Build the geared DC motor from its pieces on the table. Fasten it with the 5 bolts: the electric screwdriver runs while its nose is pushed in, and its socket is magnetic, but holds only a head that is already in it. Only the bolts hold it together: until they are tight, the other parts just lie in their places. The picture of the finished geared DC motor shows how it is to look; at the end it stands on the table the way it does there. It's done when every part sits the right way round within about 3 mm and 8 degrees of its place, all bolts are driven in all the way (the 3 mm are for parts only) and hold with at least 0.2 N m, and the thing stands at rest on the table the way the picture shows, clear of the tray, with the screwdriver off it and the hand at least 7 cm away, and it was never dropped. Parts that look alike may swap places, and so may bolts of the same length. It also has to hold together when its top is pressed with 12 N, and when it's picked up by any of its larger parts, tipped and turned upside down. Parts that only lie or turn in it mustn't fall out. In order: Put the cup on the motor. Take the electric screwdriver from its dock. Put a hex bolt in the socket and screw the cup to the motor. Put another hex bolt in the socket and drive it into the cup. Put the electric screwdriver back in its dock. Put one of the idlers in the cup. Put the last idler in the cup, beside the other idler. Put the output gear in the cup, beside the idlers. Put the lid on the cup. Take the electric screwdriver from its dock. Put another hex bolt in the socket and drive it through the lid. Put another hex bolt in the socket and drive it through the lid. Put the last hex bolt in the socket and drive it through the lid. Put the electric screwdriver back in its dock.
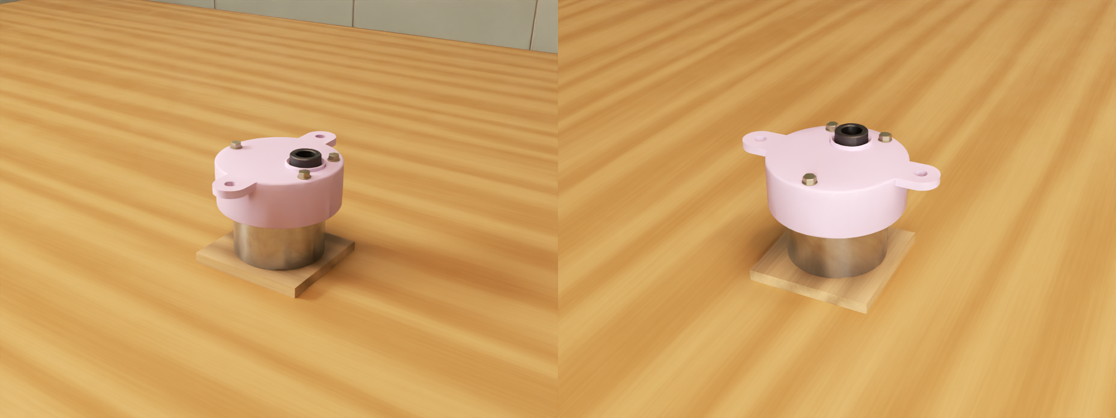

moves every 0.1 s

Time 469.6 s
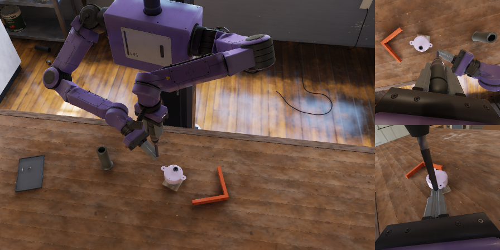C552 R471773425567544441434498425001e365750508 L470732425500600497415502553031e550667450

L501500501500524500500
L501500502500525500500
L500500502500525500500
L499500502500525500500
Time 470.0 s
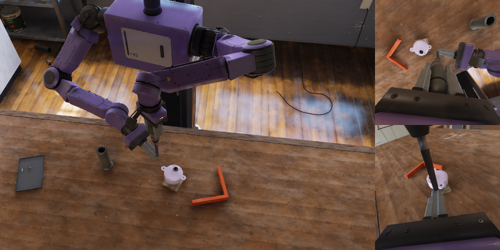C552 R471773425567544441434498425000e365750508 L470732426499600497433502575031e551670449

L499500501500525500500
L499499500500525500500
L500499500500525500500
L500499500500525501500
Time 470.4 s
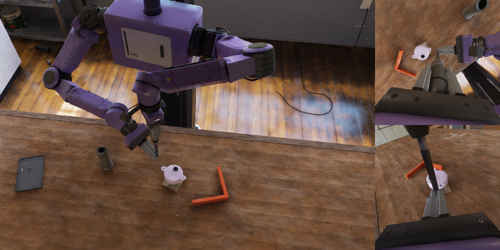C552 R471773425567544441434498425000e365750508 L470732426499600497457502590030e551672448

L501500500500524500500
L500500501501524501500
L500500501501524500500
L499500501501525500500e501511495
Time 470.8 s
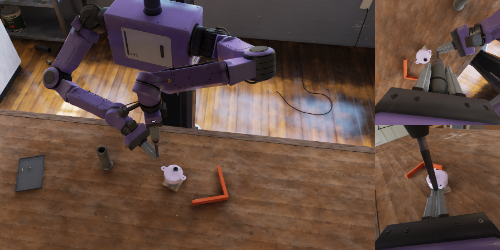C552 R471773425567544441434498424001e365750508 L470732426498600498483502598031e552674447

L499500501500525500500
L500500501500522500500
L501500501501514500500
hold
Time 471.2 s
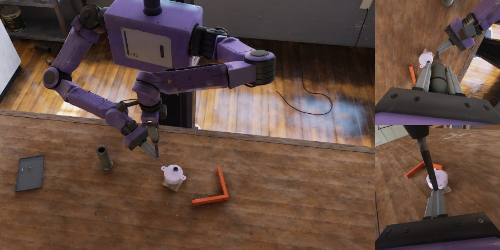C552 R471773425567544441434498424000e365750508 L470732426498600498505502600031e552677445

L500499501
hold
hold
L500500501
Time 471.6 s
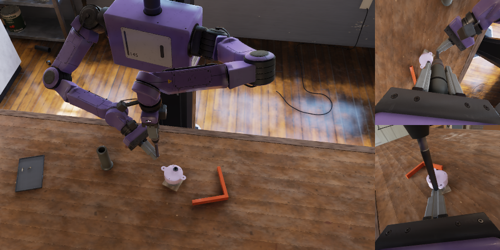C552 R471773425567544441434498424000e365750508 L470732426498600498506502600031e552677445

hold
hold
hold
hold
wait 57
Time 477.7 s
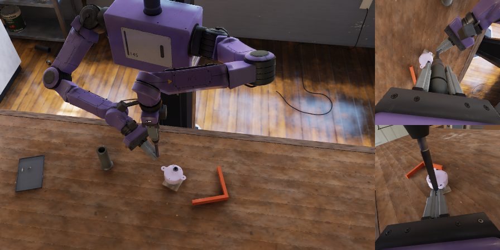C552 R471773425567544441435498424002e365750508 L470732426498600498506502600031e552677445

R500500500500500500514
R500500500500500500512
hold
hold
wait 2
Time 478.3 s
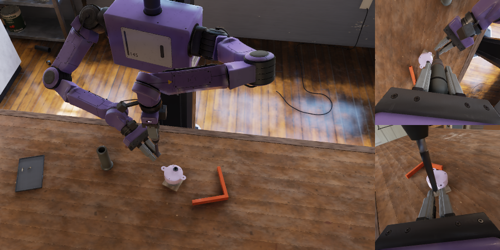C552 R471773425567544441435498424014e365750507 L470733426498600499506501600031e552677445

hold
L500497500500497500500
R500500500500500500540 L500495500500493500500
R502501499499500499540 L502493499500487500500
R505502497499500499540 L504491499500480500500
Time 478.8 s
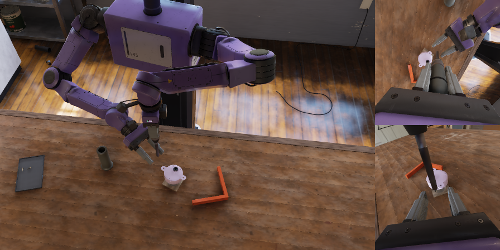C552 R471773425567544441435498424056e365750507 L470731426498600499497501600031e552676446

R509505493498500498540 L508492497500473500500
R513508488497500497532 L513495495500468500500
R517511484497500496500 L518499492500465500500
R520513482497500496500 L522504491500464500500
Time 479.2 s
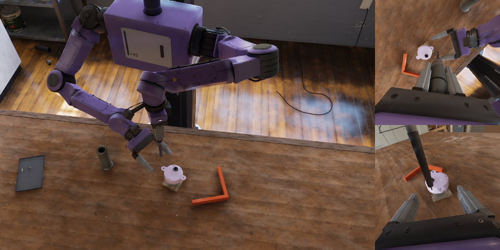C552 R476776421569540440435499424088e368752506 L474730424498600498463501593031e554674448

R522513482497500497500 L524506490500464500500
R522512482497500497500e522502485 L525508490499465500500e518504509
R520510483 L522508492499469500500
R518509484 L518508494500475500500
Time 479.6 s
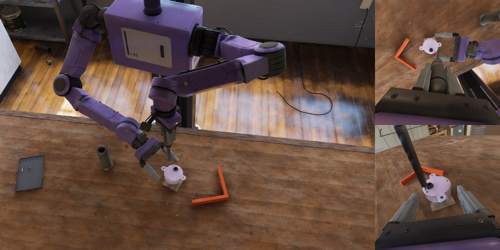C552 R483780415570536439435498424088e376753501 L482733421499600497431501572031e560674451

R517508486 L512507496500483500500
R515507488 L507505498500490499500
R512505492
R508503495 L500501500
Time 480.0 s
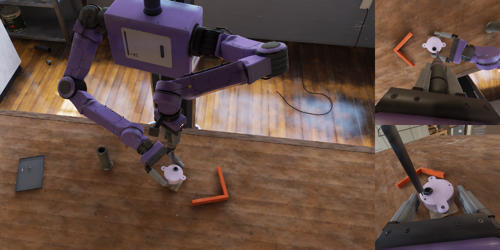C552 R487782411570536439435498424088e381753497 L484735420500600497423502563031e562675452

R504501497
hold
hold
hold
hold
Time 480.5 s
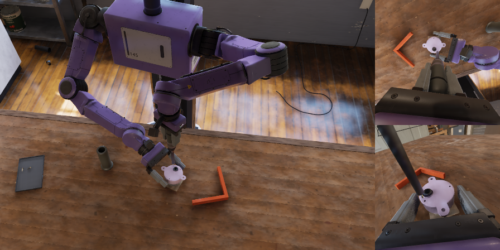C552 R488782411570536438435498424088e383753497 L484735420500600497423502563031e562675452

hold
hold
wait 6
R500500500500500500493
hold
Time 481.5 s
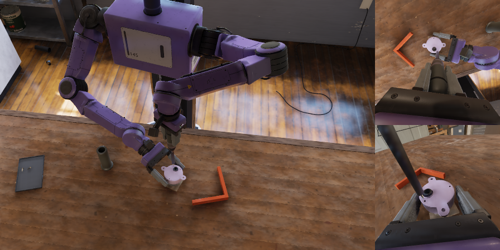C552 R488782411570536438435498424081e383753497 L484735420500600497423502563031e562675452

R500500500500500500496
hold
R499499500500500500493
hold
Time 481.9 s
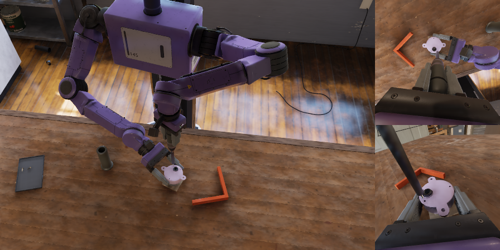C552 R488782410570536438435498424070e383753497 L484735420500600497423502563031e562675452

R499500501500500500493
R500500501
hold
hold
R500500501500500500493
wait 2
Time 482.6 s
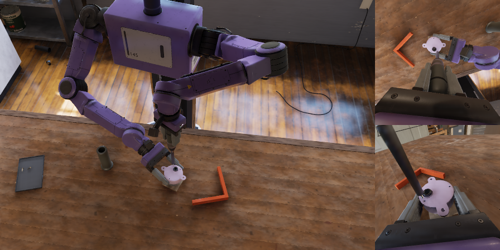C552 R488782410570536438435498424068e382752497 L484735419500600497423502563031e562675452

hold
hold
hold
hold
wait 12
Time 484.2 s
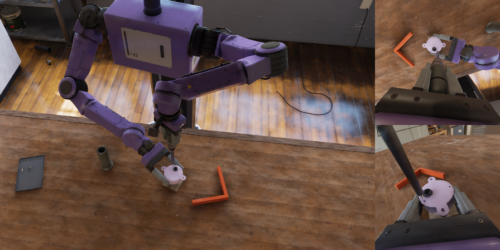C552 R488782410570536438434498425068e383753497 L484735420500600497423502563031e562675452

hold
hold
hold
hold
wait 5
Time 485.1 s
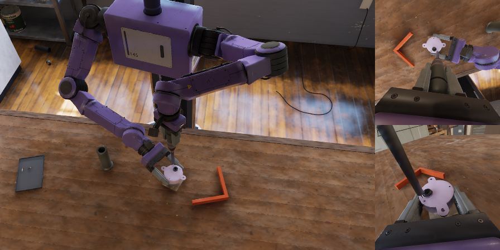C552 R488782410570536438434498425068e383753497 L484735420500600497423502563031e562675452

hold
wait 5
L500500501
L500502501
L499504500
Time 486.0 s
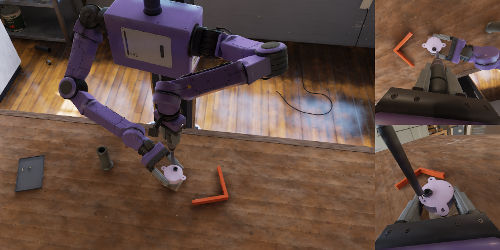C552 R488782410570536438434498425068e383753497 L484736420500600497423502563031e562675452

L499504500
L499503500
L500502500
hold
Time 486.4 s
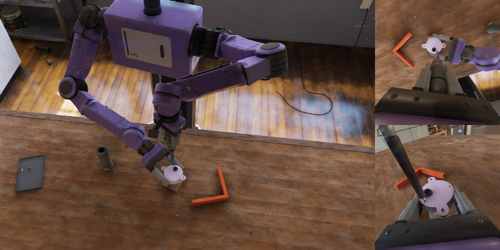C552 R488782411570536438434498425068e382753497 L484737419500600497423502563031e562676452

L501501500
hold
hold
L501500501
hold
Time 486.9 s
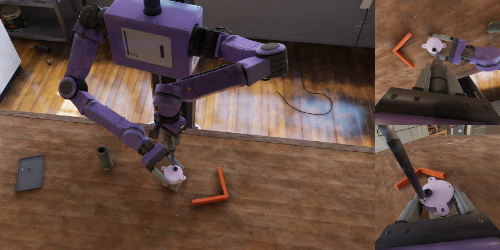C552 R488782411570536438434498425068e382753497 L484737419500600497423502563031e562676452

L500500502
L499500501
L498500501
L498500499
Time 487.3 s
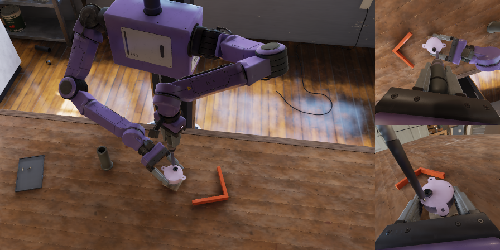C552 R488782411570536438434498425068e382753497 L484738420500600496423502563031e562676452

L499500498
L501499499
L502499500500500501500
L502499501
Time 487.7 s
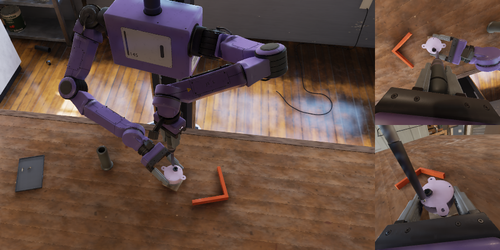C552 R488782411570536438434498425068e382753497 L484738419500600497423502563031e562676452

L500499501
L499500501
L499501501
hold
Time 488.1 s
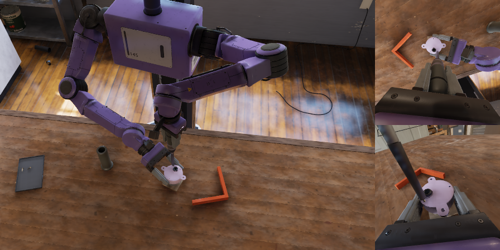C552 R488782411570536438434498425068e382753497 L484738420500600497423502563031e562676452

hold
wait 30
L500500500
L500502500
L500504500
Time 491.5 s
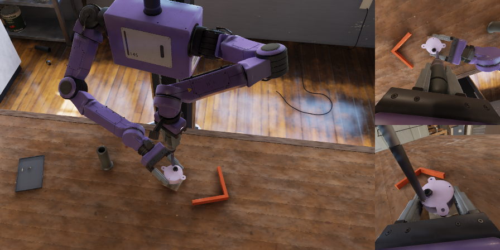C552 R488782411570536438435498424068e382753497 L484739420499600497423501563031e562676452

L500506500
L500507500
L500508500
hold
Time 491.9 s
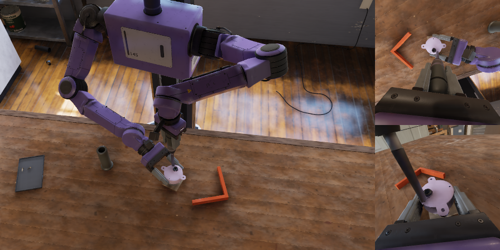C552 R488782411570536438435498424068e382752497 L484740420500600497423502563031e562677451

L500505500
hold
hold
L500505500
